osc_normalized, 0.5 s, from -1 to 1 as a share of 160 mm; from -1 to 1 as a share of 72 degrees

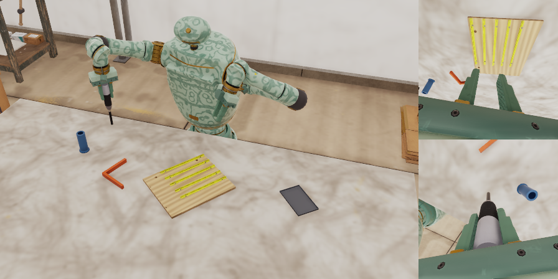R 565 -175 287, 0 1 -100, 89 -46 -1, 31. L 418 303 273, 35 -23 -91, 58 82 1, 30. Base. Camera 1610 1035 1240, -66 -43 -61, -54 84 0

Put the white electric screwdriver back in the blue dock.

[0.438, -0.468, -0.022, 0.000, 0.000, 0.000, 0.62, 0.000, 0.000, 0.000, 0.000, 0.000, 0.000, 0.46, 0.000, 0.000, 0.000]
